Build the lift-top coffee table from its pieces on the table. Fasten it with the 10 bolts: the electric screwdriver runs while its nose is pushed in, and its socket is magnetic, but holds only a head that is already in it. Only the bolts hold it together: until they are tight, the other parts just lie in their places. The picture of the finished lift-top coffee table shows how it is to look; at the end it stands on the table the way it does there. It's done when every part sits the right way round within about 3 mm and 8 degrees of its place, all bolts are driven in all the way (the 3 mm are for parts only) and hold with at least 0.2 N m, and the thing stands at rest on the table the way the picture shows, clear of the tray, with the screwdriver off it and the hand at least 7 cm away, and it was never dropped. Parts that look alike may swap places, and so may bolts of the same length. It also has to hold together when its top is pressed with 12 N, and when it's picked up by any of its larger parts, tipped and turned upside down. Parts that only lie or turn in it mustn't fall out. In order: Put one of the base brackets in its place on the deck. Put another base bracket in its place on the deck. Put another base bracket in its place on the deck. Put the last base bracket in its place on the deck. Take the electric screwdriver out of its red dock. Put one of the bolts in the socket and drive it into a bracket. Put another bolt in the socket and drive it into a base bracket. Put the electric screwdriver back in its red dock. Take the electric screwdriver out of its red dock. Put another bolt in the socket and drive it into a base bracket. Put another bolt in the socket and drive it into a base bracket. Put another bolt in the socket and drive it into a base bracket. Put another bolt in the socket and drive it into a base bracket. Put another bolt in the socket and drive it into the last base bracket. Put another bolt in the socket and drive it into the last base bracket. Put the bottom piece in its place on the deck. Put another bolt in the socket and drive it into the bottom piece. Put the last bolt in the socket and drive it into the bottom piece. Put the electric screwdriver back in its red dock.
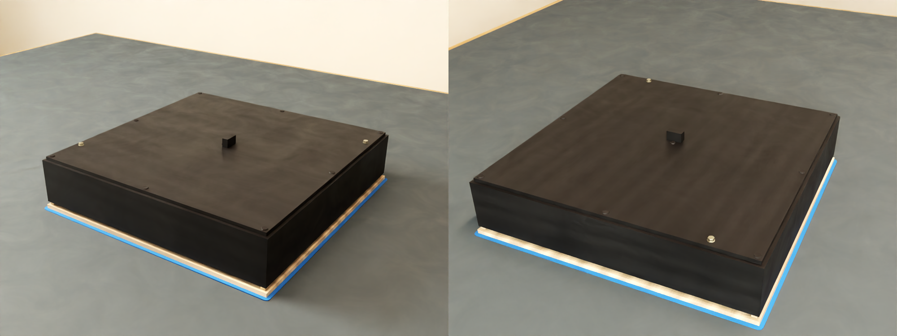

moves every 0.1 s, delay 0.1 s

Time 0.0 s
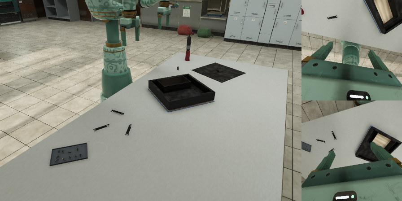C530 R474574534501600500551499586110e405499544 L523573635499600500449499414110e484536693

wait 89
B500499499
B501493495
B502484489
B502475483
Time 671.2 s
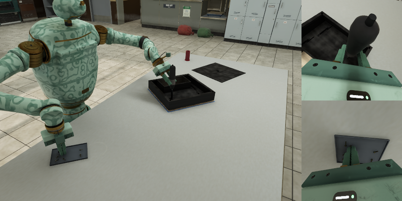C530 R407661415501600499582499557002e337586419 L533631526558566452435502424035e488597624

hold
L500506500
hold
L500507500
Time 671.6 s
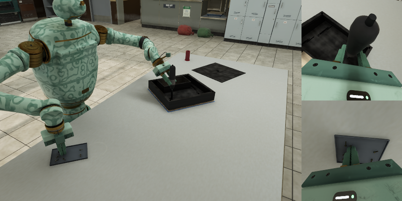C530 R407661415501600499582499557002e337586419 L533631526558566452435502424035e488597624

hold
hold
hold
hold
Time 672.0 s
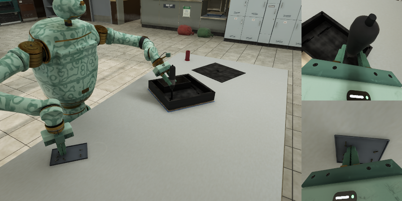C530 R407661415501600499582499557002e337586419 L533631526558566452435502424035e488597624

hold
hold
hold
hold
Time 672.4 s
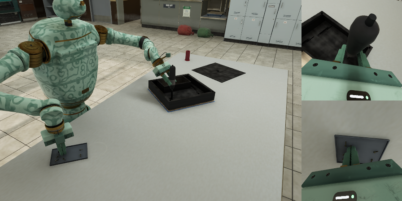C530 R407661415501600499582499557002e337586419 L533631526558566452435502424035e488597624

L500506500
hold
L500507500
hold
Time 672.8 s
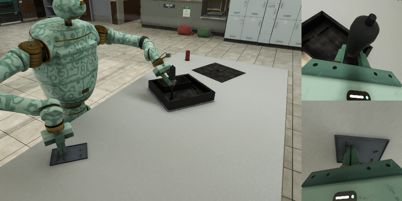C530 R407661415501600499582499557002e337586419 L533632526558566452435502424035e488597624

hold
hold
hold
hold
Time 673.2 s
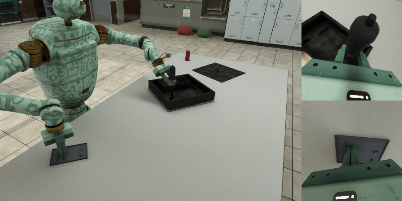C530 R407661415501600499582499557002e337586419 L533632526558566452435502424035e488597624

hold
hold
hold
hold
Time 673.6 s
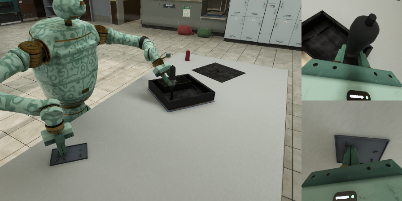C530 R407661415501600499582499557002e337586419 L533632526558566452435501424035e488597624

hold
hold
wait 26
R500500500
R500498501500499500500 L500504500
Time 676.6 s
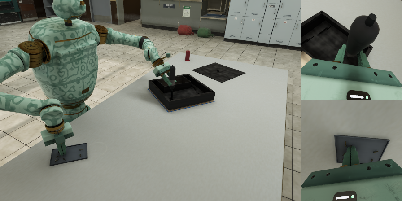C530 R407661415501600499582499557002e337586419 L533632526558566452435502424035e488597624

R501492502500496499500 L500501500
R504486505500492497500 L500496500
R507482510500487494500 L500490500
R510480514501480492500 L500482500
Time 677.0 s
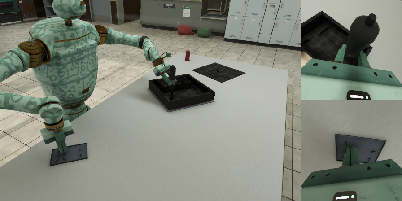C530 R408658416503600500578498562002e336585420 L534631526557567452435502424035e488596624

R512481518500474490500 L498470500
R514486520498470488500 L497466500
R515490521496469487500 L494466498501504500500
R515493521495468486500 L488467494503509501500
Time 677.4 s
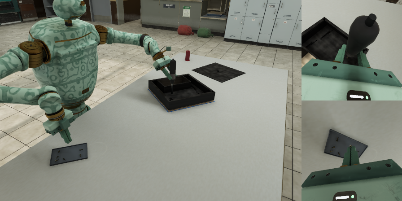C530 R413651423516599502554490583002e332583420 L533622526557567452435501424035e489592624

R514493521493468486500 L479471490504515502500
R514494521491469486500 L469477486505522502500
R514494521490469486500 L463482484505528502500
R515494520488469486500 L459484482505531502500
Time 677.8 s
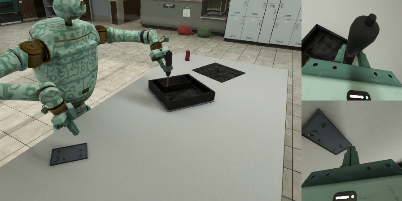C530 R419648432534594505506493600002e330583421 L526609523547570446422503437035e491586623

R514493521487469486500 L456485480504532502500
R514493521485470486500 L455485480503533503500
R514493521484471486500 L456484482501531503500
R514492522483471486500 L456484482499529502500
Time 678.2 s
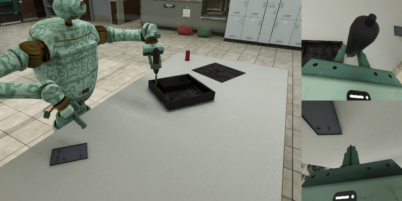C530 R427644443552585508456519587002e329583422 L506602514512576436401504486035e492582618

R514492521482471486500 L456485482497528502500
R514493521480472485500 L456485481495526503500
R514493522479472485500 L459486483494523504500
R513492522478472485500 L464488486494519504500
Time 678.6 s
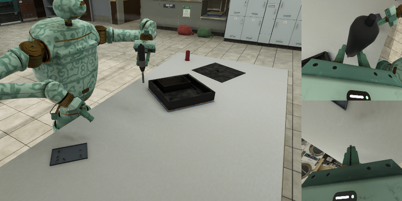C530 R433641452565575511432552551002e331585421 L487595506482574435404501527035e494582609

R513492521478474485500 L473490490494514503500
R514492522477475485500e511506497 L482492493495509502500
R514492522476475485500 L490495496497505501500
R514492521476476484500
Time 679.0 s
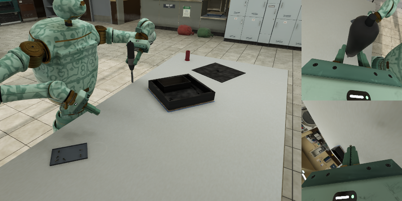C530 R439638462576563516436577499002e335588420 L474591501465567435412501548035e494585602

R513493522476477484500 L499500500
R512492523475477483500
R512492523474478483500
R512492523474479482500 L499499501
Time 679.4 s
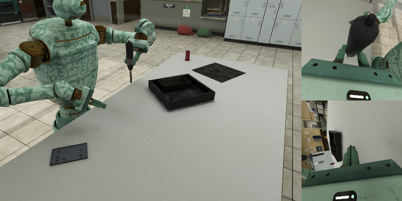C530 R445635472583551523465579450002e341593420 L474591500463567435413501550035e494585602

R512492523474480481500
R512491522474482481500
R511491522475483481500
R511492522474483480500 L500499500
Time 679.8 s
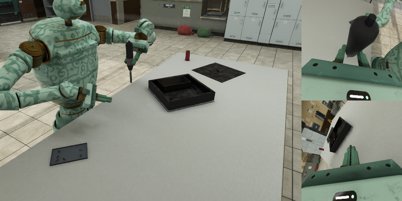C530 R450632481587540530501559420002e348598420 L473591500463567435413501550035e494585602

R513492522476485480500
R515492521479488482500 L499499501
R518493520483491485500
R522494518488495489500
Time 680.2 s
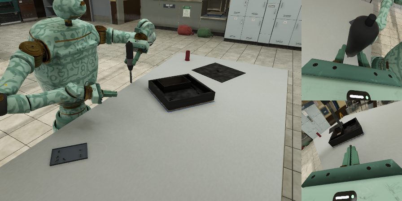C530 R456629490588526539534520408002e356603421 L474591500463567435413501550035e494585602

R525495517493497494500
R526495515
R523495512
R517496509
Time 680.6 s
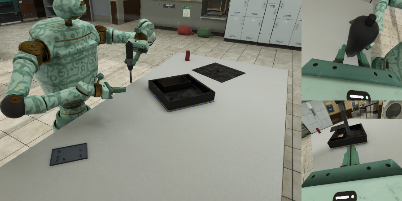C530 R468626499588520542543500410002e370606423 L473592500463567435413501550035e494585602

R512497506
R507498504
hold
hold
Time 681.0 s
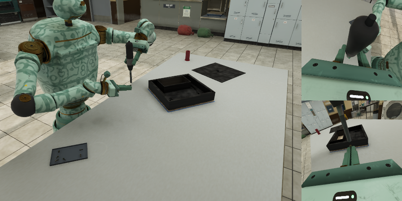C530 R474625502588520542543500410002e378606425 L473591500463567435413501550035e494585602

hold
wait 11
L499500501
L499504501
L499506501
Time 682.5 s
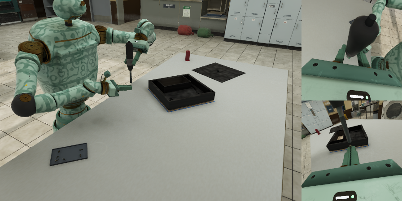C530 R474625502588520542543500410002e378606425 L473592500463567435413501550035e494586602

R500499500 L499504501
L499502500
L499501500
hold
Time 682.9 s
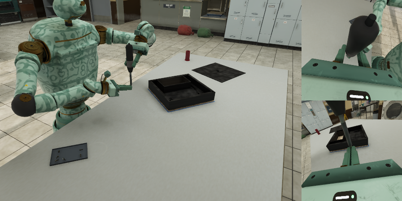C530 R475625502588520542543500410002e378606425 L473594500463567435413501550035e494587602

L500500501
L500499502
L499499501
hold
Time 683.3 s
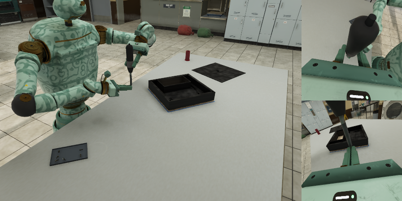C530 R475625502588521542543500410002e378606425 L473595500463566435413501550035e494588603

L499499500
L500499500
L500499501
R499499501500500499500
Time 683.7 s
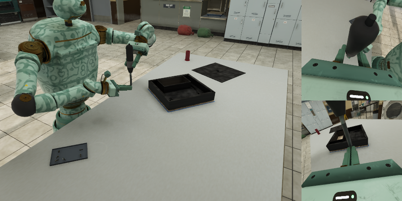C530 R475625502588521542543500410002e378606425 L473595500463567435413500550035e494588602

hold
hold
hold
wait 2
L500499500500496500500
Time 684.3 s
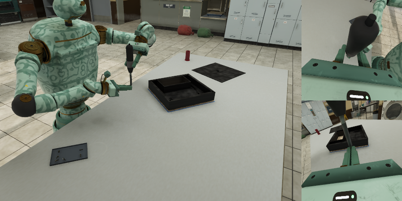C530 R474625502589520542543500410002e378606425 L473595500463567435413500550035e494588603

L500499500500489500500
L500499500499483499500
L499499501499481499500
L500499501500482500500
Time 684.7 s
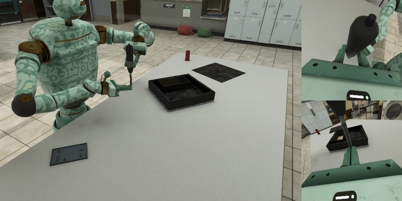C530 R475625502589520542543500410002e378606425 L474595500476567429405500532035e494587605

L500499500500482500500
L500499499500481500500
L501498500500481500500
L501498501499482500500
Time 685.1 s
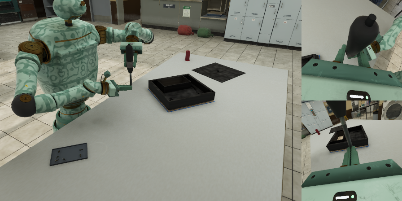C530 R474625502589520542543500410002e378606425 L474595500498567426400500504035e494583607

L500498501499482500500
L500498500500482500500
L500498499500482500500
L501499500499481500500
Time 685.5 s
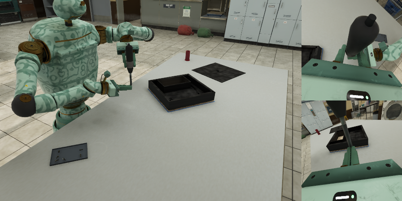C530 R474625502589520542543500410001e378606425 L475595500518567428403500476035e495578604

L501498501499481500500
L500498501499481500500
L499498500500481499500
L499499500500482499500
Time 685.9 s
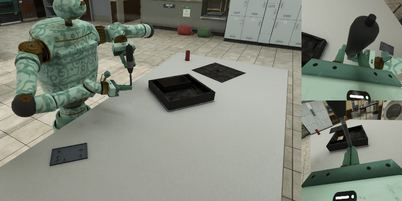C530 R474625502589520542543500410001e378606425 L475595500538567436414500449035e494570596

L501499500499482500500
L501498501499485500500
L500498501499492500500
hold
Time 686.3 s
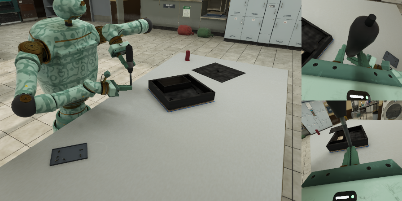C530 R474625502589520542543500410002e378606425 L476595500552567447429500430035e492561587

hold
L499498500
hold
hold
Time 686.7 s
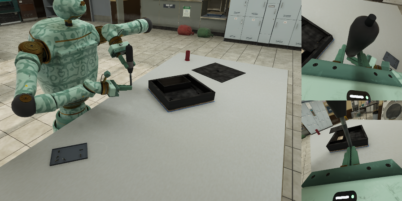C530 R474625502589520542543500410002e378606425 L476595500552567448429500429035e491560586

hold
hold
hold
hold
hold
L499497500
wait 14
R500499501
hold
R499498501
R499499501500500500515
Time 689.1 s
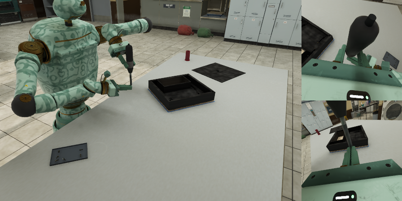C530 R474625502589520542543500410002e378606425 L476595500552567448429500429035e491560586

R499499501500500500510
R500499500 L499499501
hold
hold
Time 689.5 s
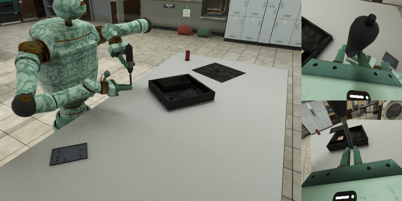C530 R474625502589520542543500410012e378606425 L476595500552567447429500429035e491560586

hold
R499499500
R497499499
R493500498
R488500495
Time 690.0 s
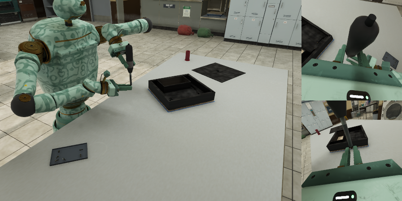C530 R474625502589520542543500410012e377606425 L476595500552567447429500430035e491560586

R481501491 L501499501
R474503486500501502500 L506500502
R470504481501502506503 L513501503500499500500
R469506474503505512500 L523503505
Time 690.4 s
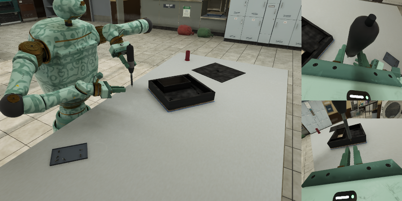C530 R464626496589522541542501409013e368605422 L478595501552567447429500429035e492561587

R469509467506509519495 L532506506
R471512461508514526500 L540508509
R472514457510518530500 L545509510
R470515455511522532500 L548509510
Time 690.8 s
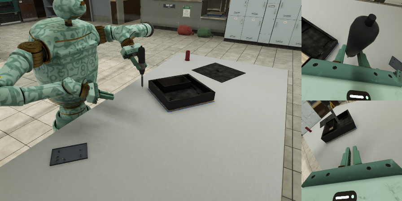C530 R451630481584546530522521405009e353592418 L493599503552567448430500429035e494568596

R467514456512524532500 L548509509500499499500
R464513458513525531500 L548509509
R462513459513525529500 L547509510
R461512460513525528500 L548509511
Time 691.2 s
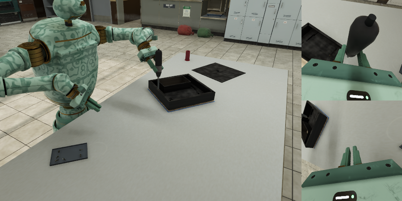C530 R437636462563576515474539412009e341581418 L515604507553567448430500429035e494577606

R462511462512525527500 L545508509
R463511461512524526500 L540510508499499500500
R464511461512523526500 L533513507
R465510461511521525500 L523517505
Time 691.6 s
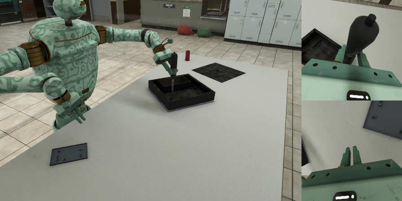C530 R420641444535593513430535437009e332579421 L534609511553567448431500428035e494582610

R467510462510519524500 L514522503
R470512465508516522500 L505524501
R473513469506514520500 L500524500
R479513476503510516500e510497497 L498520500e499507500
